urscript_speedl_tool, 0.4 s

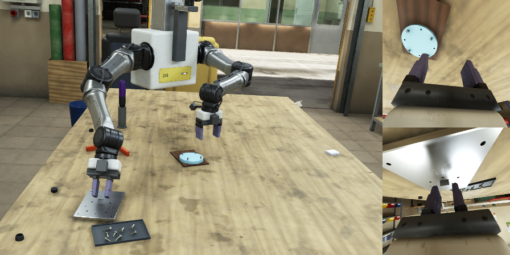R -240 589 1119, -1 81 -59, 100 -1 -3, 27. L 100 532 1565, 0 100 0, 86 0 51, 72. Base. Camera 633, 2 31 95, 100 -6 0

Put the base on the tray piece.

speedl(in_tool([-0.002, -0.001, 0.020, 0.00, 0.00, 0.00]), a=5) # right
rq_move(183) # right
speedl(in_tool([0.000, 0.000, 0.000, 0.00, 0.00, 0.00]), a=5) # left
rq_move(60) # left
set_base([0.000, 0.000, 0.000])
